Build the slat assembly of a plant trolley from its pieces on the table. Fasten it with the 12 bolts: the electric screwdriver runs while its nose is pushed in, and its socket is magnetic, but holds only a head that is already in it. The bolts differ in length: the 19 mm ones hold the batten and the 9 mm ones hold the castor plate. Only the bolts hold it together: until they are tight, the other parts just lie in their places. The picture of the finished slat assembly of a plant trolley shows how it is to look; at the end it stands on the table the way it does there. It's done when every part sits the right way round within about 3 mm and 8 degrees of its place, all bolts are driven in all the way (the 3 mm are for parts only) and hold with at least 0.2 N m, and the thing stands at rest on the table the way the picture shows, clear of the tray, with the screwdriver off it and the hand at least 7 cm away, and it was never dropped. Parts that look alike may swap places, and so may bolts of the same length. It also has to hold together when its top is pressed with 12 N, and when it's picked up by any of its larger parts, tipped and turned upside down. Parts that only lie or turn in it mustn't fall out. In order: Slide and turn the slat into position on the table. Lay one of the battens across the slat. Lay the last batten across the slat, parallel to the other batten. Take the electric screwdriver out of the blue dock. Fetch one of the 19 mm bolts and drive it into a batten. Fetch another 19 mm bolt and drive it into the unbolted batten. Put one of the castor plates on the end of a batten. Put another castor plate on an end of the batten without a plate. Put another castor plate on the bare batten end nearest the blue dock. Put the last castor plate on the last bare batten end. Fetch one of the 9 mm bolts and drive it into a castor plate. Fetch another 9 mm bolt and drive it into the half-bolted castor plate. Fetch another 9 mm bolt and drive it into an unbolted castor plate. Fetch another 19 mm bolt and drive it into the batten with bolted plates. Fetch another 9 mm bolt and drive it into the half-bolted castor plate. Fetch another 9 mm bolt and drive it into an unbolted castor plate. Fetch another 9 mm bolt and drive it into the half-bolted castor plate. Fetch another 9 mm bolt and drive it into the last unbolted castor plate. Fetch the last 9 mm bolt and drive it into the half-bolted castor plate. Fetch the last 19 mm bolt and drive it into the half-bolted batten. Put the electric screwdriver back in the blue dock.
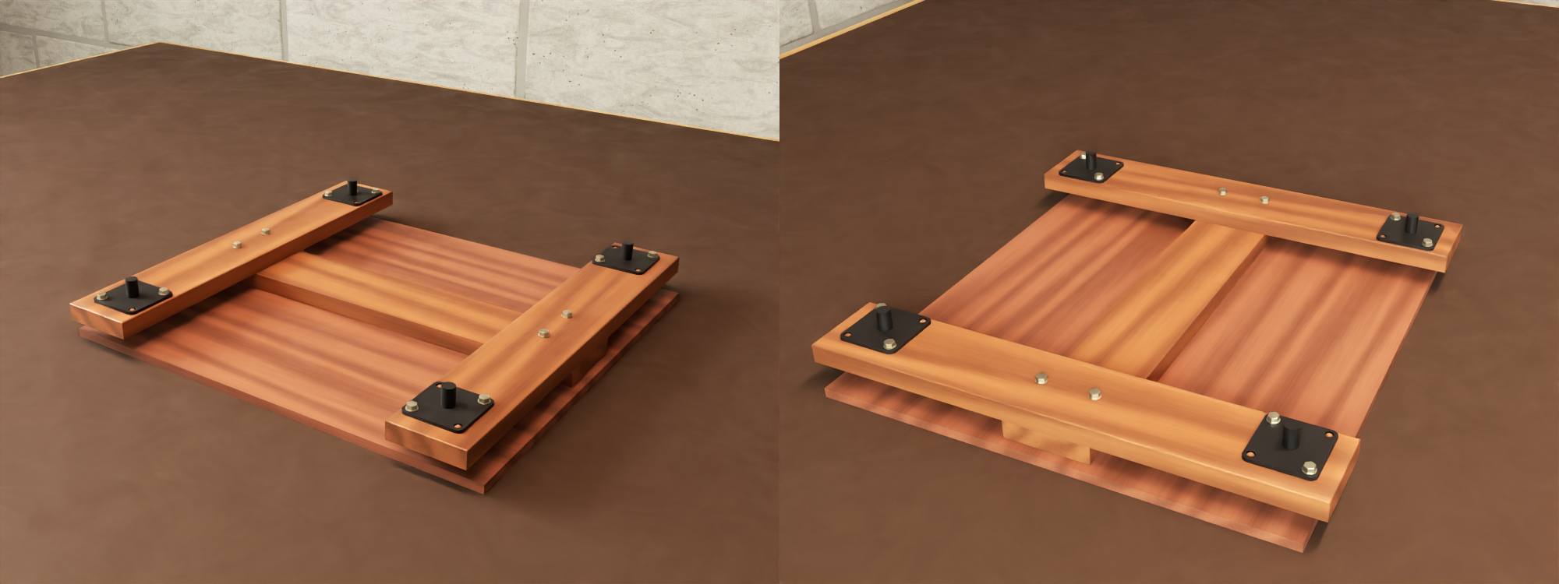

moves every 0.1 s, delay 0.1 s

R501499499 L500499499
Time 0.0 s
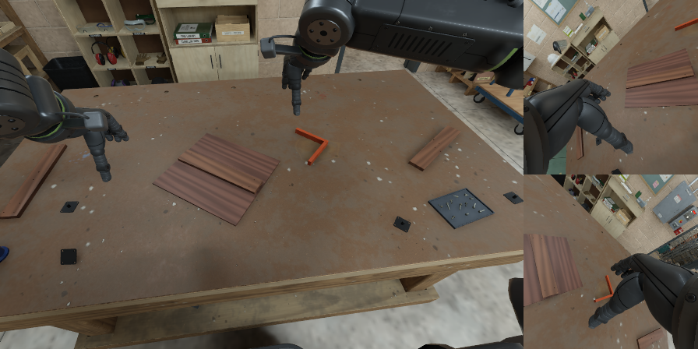C549 R517567360500600500489500599081t513490603i518589604m503589605r489590602l476588586e589529305 L436575328500600500511499401080t513510603i518411604m503410605r489410602l476412586e387511251

hold
R500499499
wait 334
R505502499
R512507499500499500500e509501495
R523516500500497500500
R535525501500495500500
R546533502500494500500
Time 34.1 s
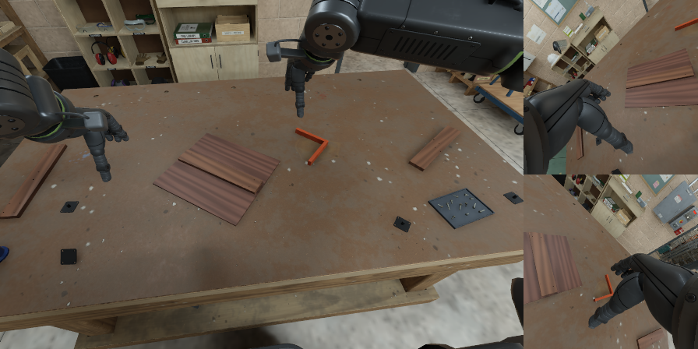C549 R519569360500600500488500599081t513490603i518589604m503589605r489590602l476588586e591530304 L436575328500600499511499401080t513510603i518411604m503410605r489410602l476412586e387511251

R553537503500493500500
R557540504500493500500e540526473
R559541503500493500500
R559541502500493500500
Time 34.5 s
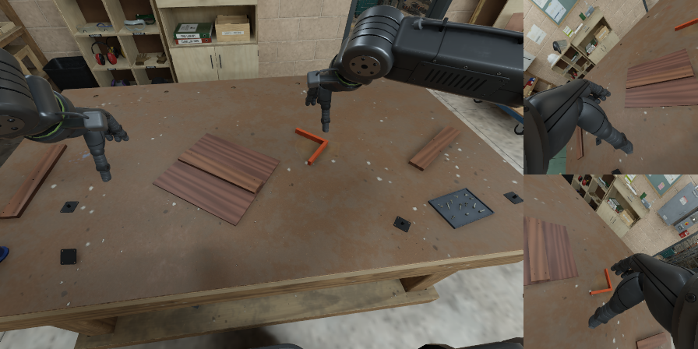C549 R534580362500600500481500598081t513490603i518589604m503589605r489590602l476588586e603538297 L436575328500600499511499401080t513510603i518411604m503410605r489410602l476412586e386511251

R559542501500493500500
R558541502500492500500
R557541502500493500500
R557540503501493500500 L500500499
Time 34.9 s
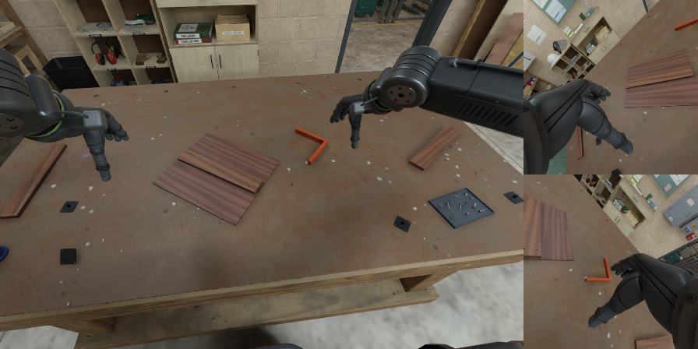C549 R552593363500600500473500596081t513490603i518589604m503589605r489590602l476588586e613546287 L436575328500600500511500401080t513510603i518411604m503410605r489410602l476412586e386511251

R557541503501493500500e515513478
R557541503501493500500
R558542503500493500500
R556541502500493500500
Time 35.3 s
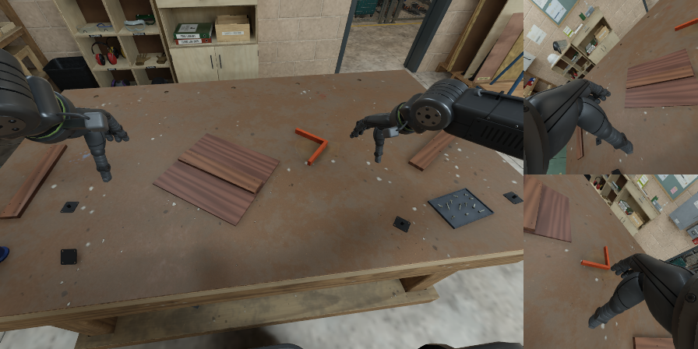C549 R570607364499600500465500594081t513490603i518589604m503590605r489590602l476588586e619551279 L436576328500600500511500401080t513510603i518411604m503410605r489410602l476412586e386511251

R553538502501493499500
R545532502501494499500
R536524502501496499500
R524515501
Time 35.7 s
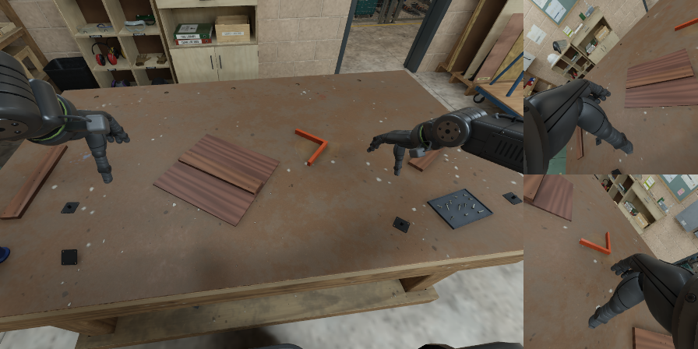C549 R587620365499600500458500591081t513490603i518589604m503590605r489590602l476588586e621555276 L436576328500600499511499401080t513510603i518411604m503410605r489410602l476412586e386511252

hold
hold
R501500499
R500499499500499500500
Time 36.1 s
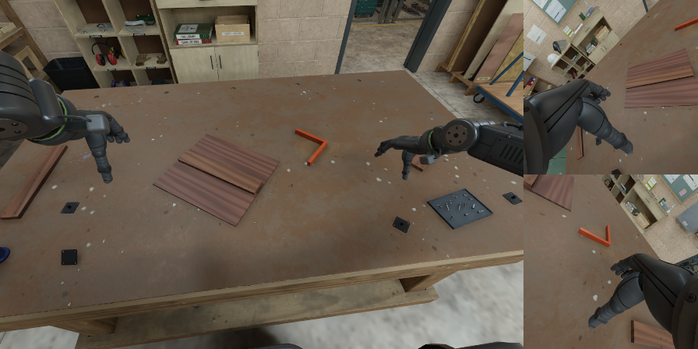C549 R593624365499600500456500590081t513490603i518589604m503590605r489590602l476588586e621557275 L436576328500600499511499401080t513510603i518411604m503410605r489410602l476412586e386511252

hold
hold
hold
hold
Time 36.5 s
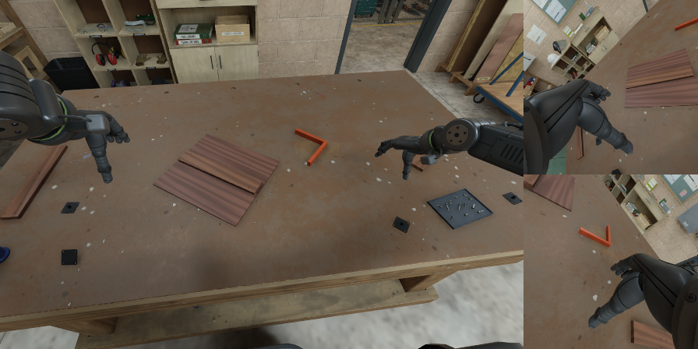C549 R593624365499600500455500589081t513490603i518589604m503590605r489590602l476588586e621557276 L436576328500600499511499401080t513510603i518411604m503410605r489410602l476412586e386511252

hold
L499499499
L493497500501499500500
L482494502502497499500
L467489504504494497500
L451486505505492495500e482520470
L435485505506490493500
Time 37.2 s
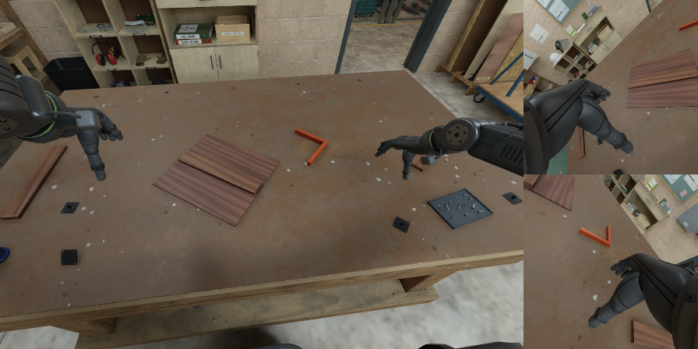C549 R593624365499600500455500589081t513490603i518589604m503590605r489590602l476588586e620557275 L431575329501600501513501401080t513510603i518411604m503410605r489410602l476412586e384513249

L424489503507489491500e476539458
Re499498502 L418496500508489489500e474551457
L418508498508490486500e475564461
L426523499507494483500e478578470
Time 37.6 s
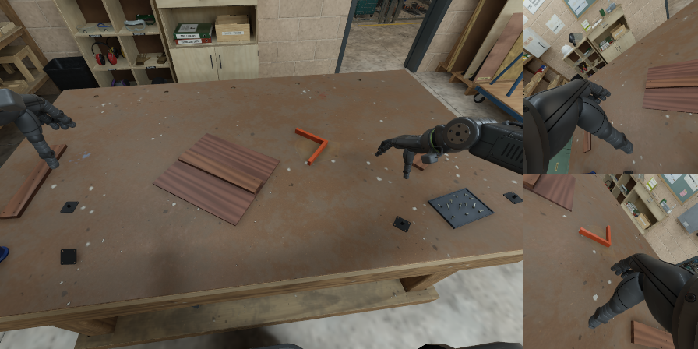C549 R593623365499600500455500589081t513490603i518589604m503590605r489590602l476588586e621556275 L410570331510599509525506403080t513510603i518411604m503410605r489410602l476412586e376524236

L441541505507499481500e484590485
L465556516506505481500e492597503
L493568530506511481500e502599524
L525574545506517483500e513595545
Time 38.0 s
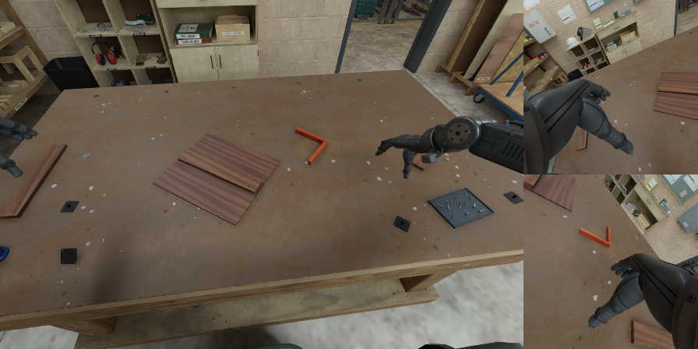C549 R593622365499600500455500589081t513490603i518589604m503590605r489590602l476588586e621556276 L390579333529594517530508405080t513510603i518411604m503410605r489410602l476412586e370550229

L555578559504522487500e525588566
L581577569502524493500e536573582
L601572573500526501500e546554592
L614563570499527508500e554534596
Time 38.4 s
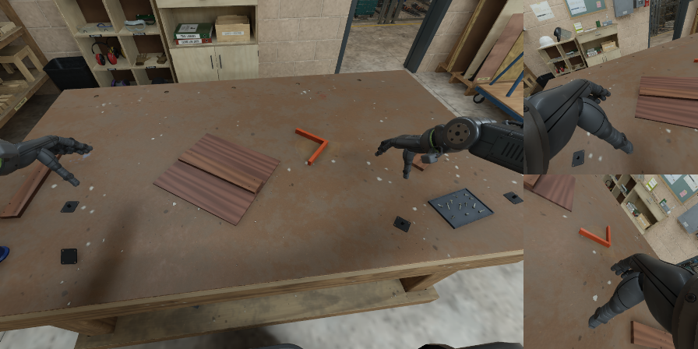C549 R593623365500600500455500589081t513490603i518589604m503590605r489590602l476588586e621556276 L402603348548587513512508401080t513510603i518411604m503410605r489410602l476412586e376579245

L618552563499528516500e560515594
L614538553501528522500e562499587
L602525544503527526500e562487577
L587514536505524527500e558479565
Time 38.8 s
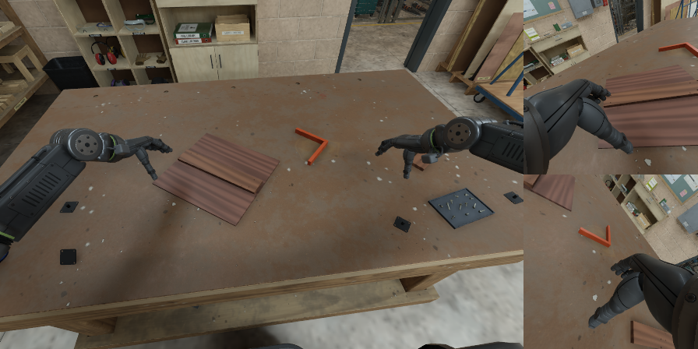C549 R593623365500600500455500589081t513490603i518589604m503590605r489590602l476588586e621556275 L437622368539592497481505402080t513510603i518411604m503410605r489410602l476412586e393587274

L570505529506521526500
L553499523507517523500e544477541
L537496517506512519500
L522496511505508513500
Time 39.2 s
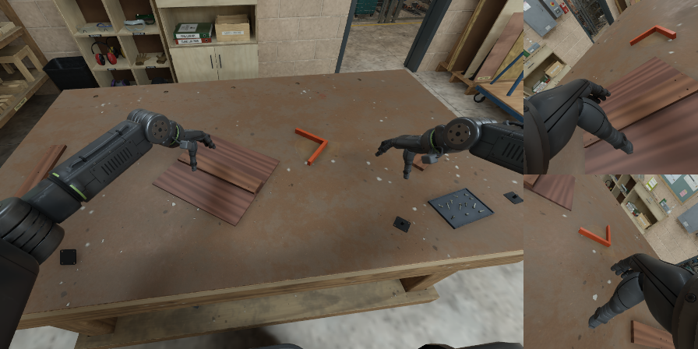C549 R593623365499600500455500589081t513490603i518589604m503590605r489590602l476588586e620556275 L460626378512599496457501410080t513510603i518411604m503410605r489410602l476412586e410581292

L511497505
L504498501502502503500
L501499499
hold
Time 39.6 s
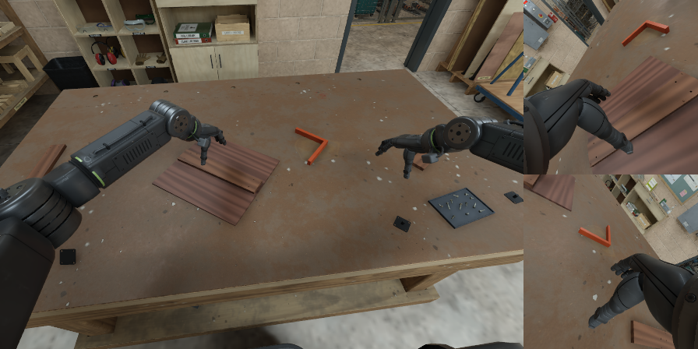C549 R593623365499600500455500589081t513490603i518589604m503590605r489590602l476588586e621556275 L466625381501600499451500413080t513510603i518411604m503410605r489410602l476412586e416577296

hold
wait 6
L500502499t500498500i500501500m500501500r500503500l500502501
L500509499t500487503i500507502m500504501
L501519499t500474504i500513503m500508501r500506500l500504502
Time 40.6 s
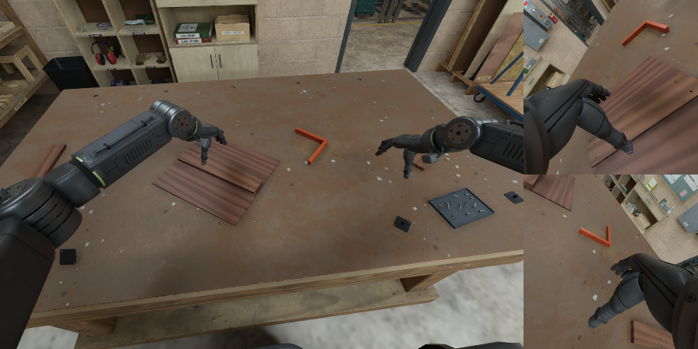C549 R593623365499600500455500589081t513490603i518589604m503590605r489590602l476588586e621556275 L466625381500600500450500413080t513510603i518411604m503411605r489410602l476413586e416578296

L501528500t501457500i499524503m500515500
L501532500t502464498r500504500l500503502
L500530500500499501500t502469492i499518499m500511499e511509500
L499526499t499517498i501498497m500507499r500514500l501512504
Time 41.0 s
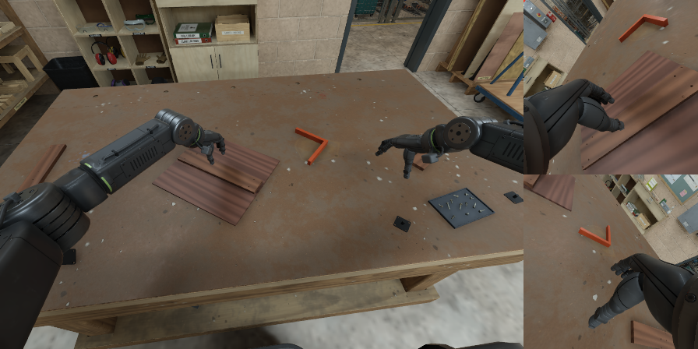C549 R593623365499600500455500589081t513490603i518589604m503590605r489590602l476588586e621556275 L466632382500600500450500413032t513473606i517433608m503424606r490416602l476416588e418581296

L498521499t498531501i501488498m500499500r500508500l501507503
L498519498t498538502i501481499m500491500r500499500l500499500
L499516499t500524500i500485500m500489501r500492500l500494498
L499513499m500492500l500495498
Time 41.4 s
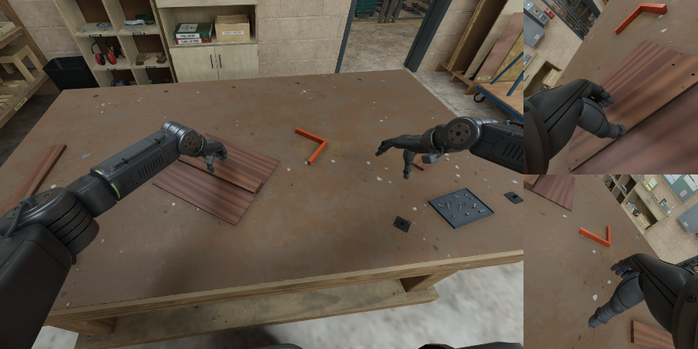C549 R593623365499600500455500589081t513490603i518589604m503590605r489590602l476588586e621556275 L466640382500600499451499413052t512491605i518427606m503426605r490425602l477423591e420583296

Lm500497500
L499503499
hold
hold
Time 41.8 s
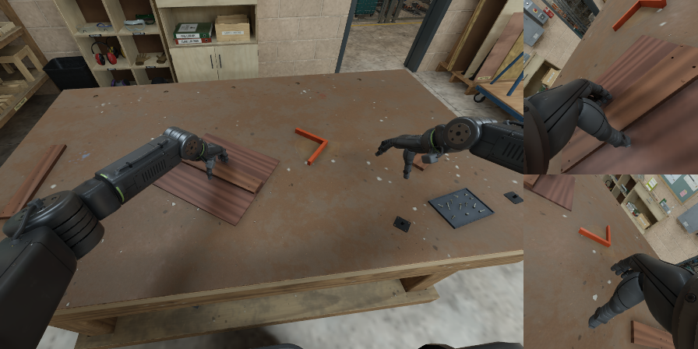C549 R593623365499600500455500589081t513490603i518589604m503590605r489590602l476588586e621556275 L466643382500600500451499413072t513503605i517418606m503418605r490418602l477418589e421585296

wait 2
Lt500497500i500502500m500503500r500503500l500503501
Lt500495500i500503500m500504500r500504500l500504502
Li500503500m500505500r500505500
Lt499496500i500503500m500505500r500505500l500504502
Lt499496500i500503500m500505500r500505500
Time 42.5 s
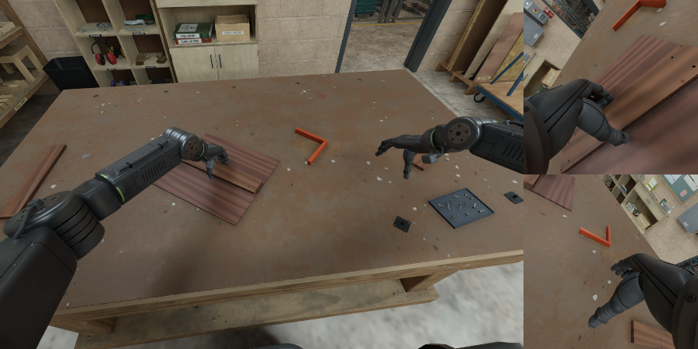C549 R593623365499600500455500589081t513490603i518589604m503590605r489590602l476588586e621556275 L466644382500600500451499413064t513499605i517421606m503423605r490422602l477422590e422585296

Lt500496500i500503500m500505500r500505500l500504501
Lt500496500i500503500m500505500r500505500l500506500
Lt500496500i500503500m500505500r500505500l500505500
Lt500496500i500503500m500505500r500505500l500504500
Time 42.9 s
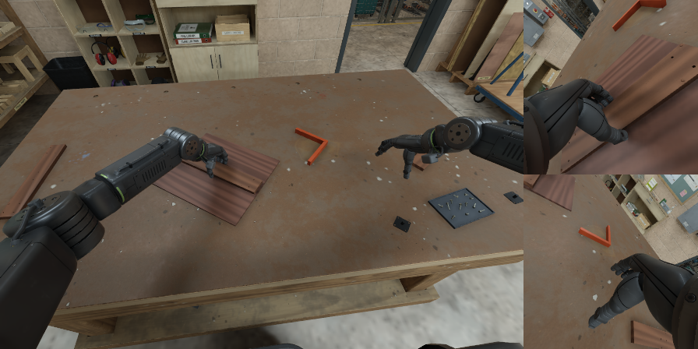C549 R593623365499600500455500589081t513490603i518589604m503590605r489590602l476588586e621556275 L466644382500600500451499413055t513495605i517425606m503429606r490428602l477428592e422585296

Lt500496500i500503500m500505500r500505500l500505500
Lt500501500i500503500m500502500r500505500l500505500
Li500503500m500500499r500500499l500505500
Li500503500r500499500l500505500
Li500503500l500505500
Li500504500l500505500
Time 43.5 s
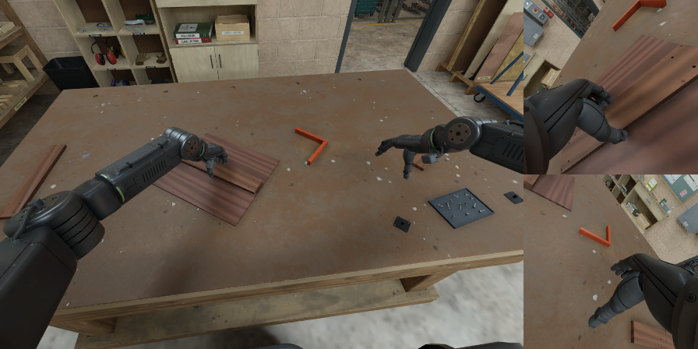C549 R593623365499600500455500589081t513490603i518589604m503590605r489590602l476588586e620556275 L466644382500600500451499413051t512495605i517430606m503431605r490431602l477437592e422585296

Li500504500l500505500
Lt500498500i500500499l500495500
L500498498t501486499i500506499m500503500r500502500
Lt502474496i500512498m500506499r500503500
Lt502468493i500516498m500509499r500504499
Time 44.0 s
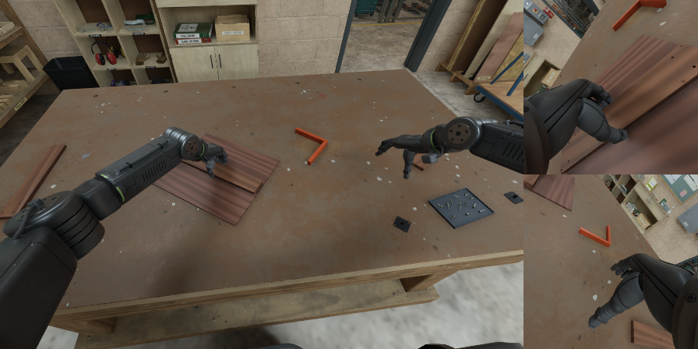C549 R593623365499600500455500589081t513490603i518589604m503590605r489590602l476588586e621556275 L466644382499600500451499413049t513493605i517432605m503431605r490431602l477437592e421585295

Lr500505499
Lt502468492i500519497m500512498l500503500
hold
L501498497501497500500
L501498494501495499500t503467492
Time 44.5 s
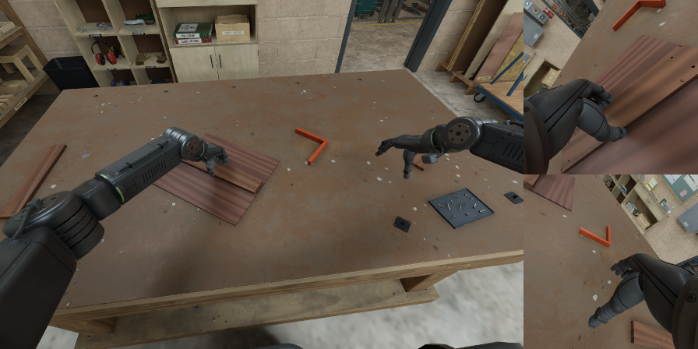C549 R593623365499600500455500589081t513490603i518589604m503590605r489590602l476588586e621556275 L466643382500600500451499413046t512491605i518433605m503432605r489432602l477437592e421585295

L502498491500492500500
L501498489500491500500
L502498488500490500500
L501498488500490500500
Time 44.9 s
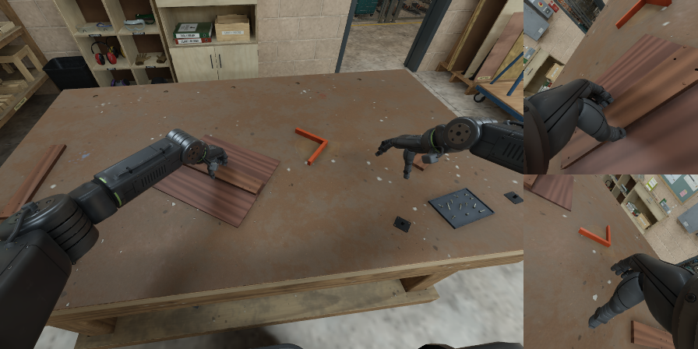C549 R593623365499600500455500589081t513490603i518589604m503590605r489590602l476588586e621556275 L467643379500600500458500409046t511491605i518433605m503432605r489431602l477437592e419585294

L501498488500490500500t505467492
L502498489500490500500t506467492
L502498489500490499500
L502498489500490499500t507467492
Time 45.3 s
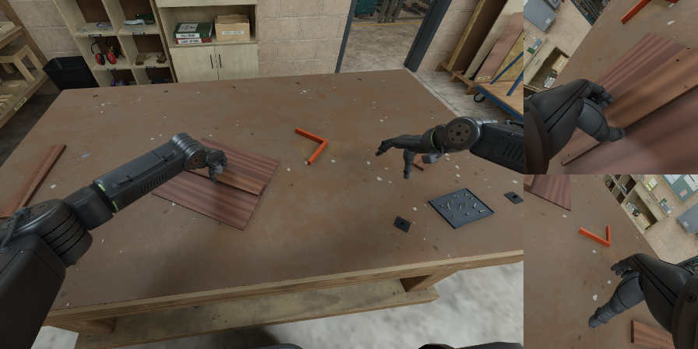C549 R593623365499600500455500589081t513490603i518589604m503590605r489590602l476588586e621556275 L467643376499600500468500405046t510491604i518433605m503432605r489430602l477437592e417586293

L501498489500490500500
L502498490500489500500t508467492i498517496
L502498490500489500500e500501499
L502498490500489500500
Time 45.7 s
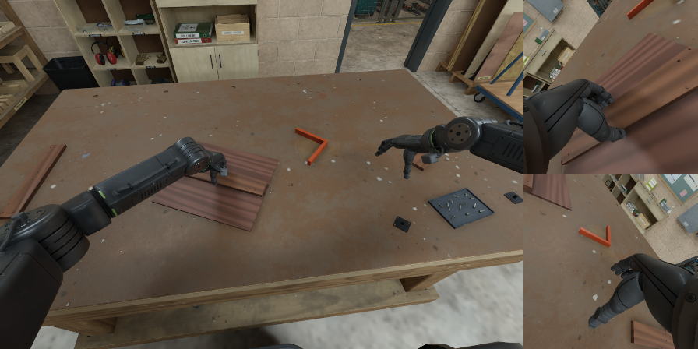C549 R593623365499600500455500589081t513490603i518589604m503590605r489590602l476588586e621556275 L468643373500600500478500403046t511491604i518434605m503432605r489430602l477437592e416588291

L501499490500489500500
L501499490500490500500
L502499490500490500500
L502499490500490500500
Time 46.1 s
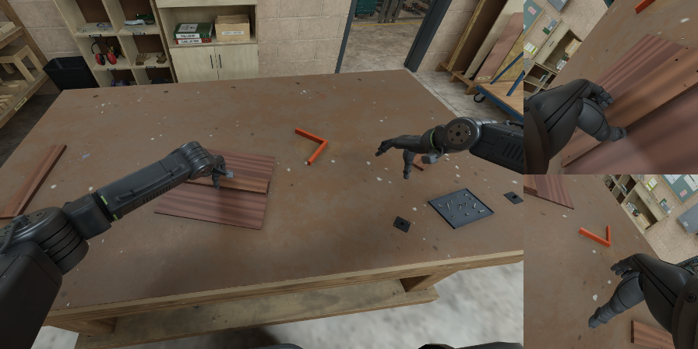C549 R593623365499600500455500589081t513490603i518589604m503590605r489590602l476588586e621556275 L469643370500600500488500401046t512491605i517433605m503432605r489431602l477437592e415589290

L502498489500489500500
L501498489500489499500
L501498489500489499500
L501498489500489500500m500512497r500505500
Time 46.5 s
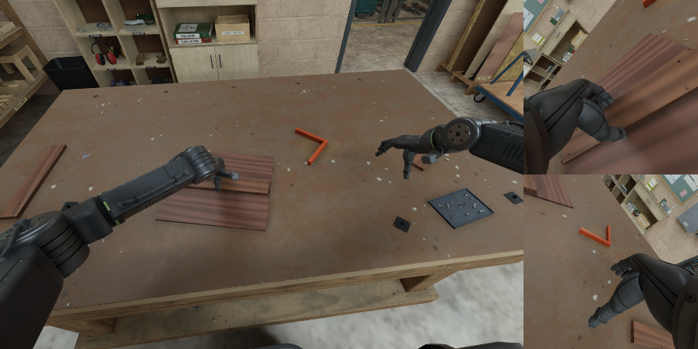C549 R593623365499600500455500589081t513490603i518589604m503590605r489590602l476588586e620556275 L469643367500600500499500400046t511491605i517433605m503432605r489431602l477437592e415590290

L501498490500490500500
L501498491500492500500
L500498494500494500500
Lt507467492
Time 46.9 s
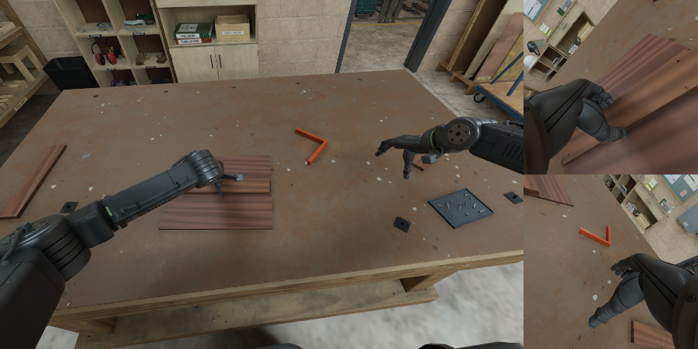C549 R593623365499600500455500589081t513490603i518589604m503590605r489590602l476588586e620556275 L470643365500600500508500400046t512491605i517433605m503432605r489431602l477437592e415592289

hold
hold
hold
Lt504466492
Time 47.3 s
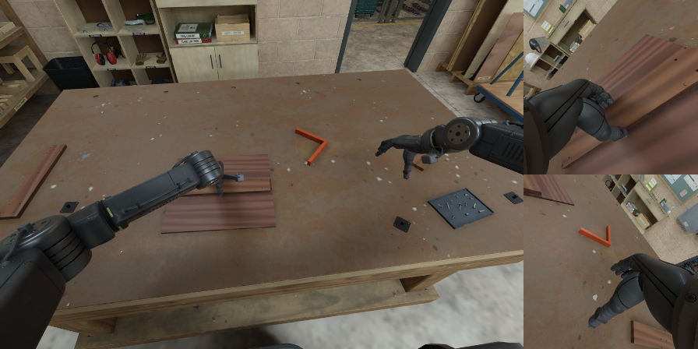C549 R593623365499600500455500589081t513490603i518589604m503590605r489590602l476588586e621556275 L470643364500600500510500400046t514492605i517433605m503432605r489432602l477437592e416592289

hold
L500500499t503474495i500513498m500509498r500503500
Lt501491500i500504500m500503500r500501500
Lt500501500i500499500m500499500r500499500l500499500
Li500499500m500499500r500499500l500498500
Lt501501500i500498500m500498500r500498500l500497500
Lt501502500i500498500m500498500r500497500l500497500
Lt501506500i500494500m500494500r500494500l500493500
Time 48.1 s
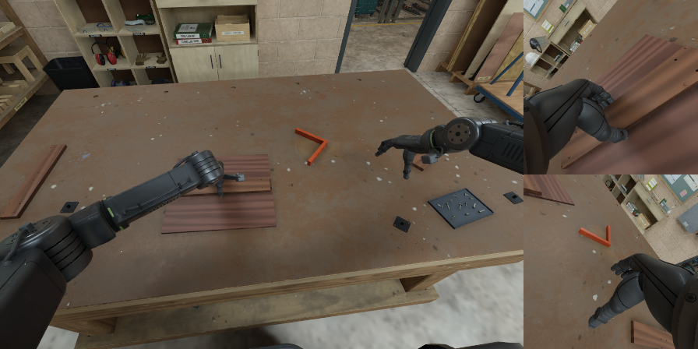C549 R593623365499600500455500589081t513490603i518589604m503590605r489590602l476588586e620556275 L470643364500600500510500401051t513494605i517431605m503430606r489430602l477435592e416592289

Lt500509499i500490500m500490500r500489500l500488499
R499499499 Lt499509500i500489500m500489500r500489500l500487498
L499499499t499505500m500493500r500493500
Ll500495498
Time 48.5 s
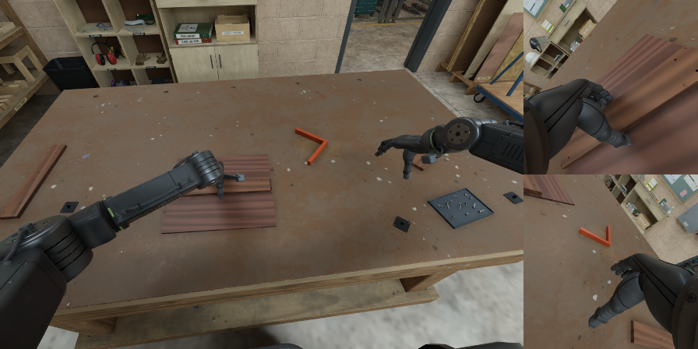C549 R593623365499600500455500589081t513490603i518589604m503590605r489590602l476588586e620556275 L470644364500600500510500401071t513503605i517420605m503420606r489419602l477422591e416592289

Ll500497499
L499498499t500499500
L499493499
L499486499
L499476499
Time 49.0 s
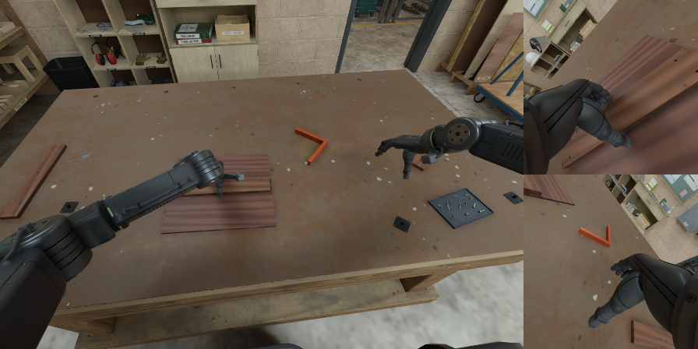C549 R593623365499600500455500589081t513490603i518589604m503590605r489590602l476588586e620556275 L470643364500600500510500401072t513503605i517419605m503418606r489418602l476418589e416592289

L499467498e494485506
L499461498e491478509
L498461498e491472510
L499467499
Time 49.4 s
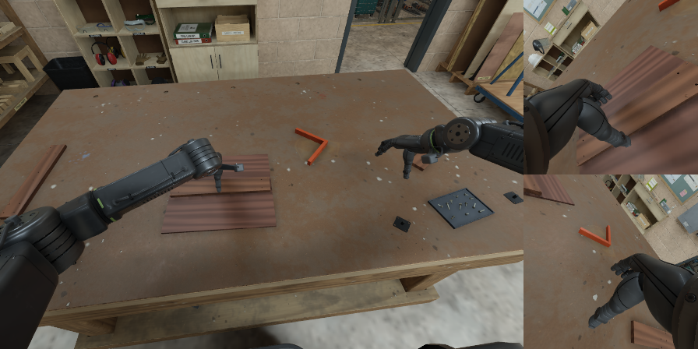C549 R593623365499600500455500589081t513490603i518589604m503590605r489590602l476588586e620556275 L470633364500600500511500401072t513503605i517419605m503418606r489418602l476418589e414588290

L499475499e495478507
L499485499
hold
hold
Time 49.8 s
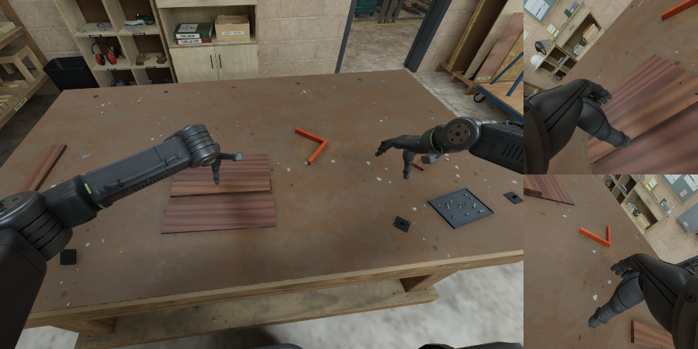C549 R593623365499600500455500589081t513490603i518589604m503590605r489590602l476588586e620556275 L469625364500600500510500401072t513503605i517419605m503418606r489418602l476418589e412581293

hold
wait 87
L499497499
L500492499e499492503
L500487499
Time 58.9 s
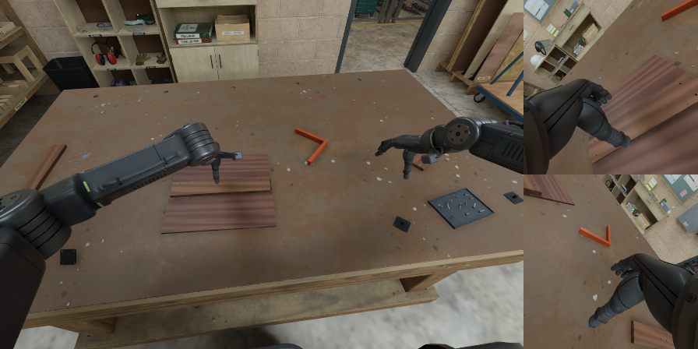C549 R593623365499600500455500589081t513490603i518589604m503590605r489590602l476588586e620556275 L469625364500600500510500401072t513503605i517419605m503418606r489418602l476418589e412580293

L500485499e498485505
L500486499
hold
hold
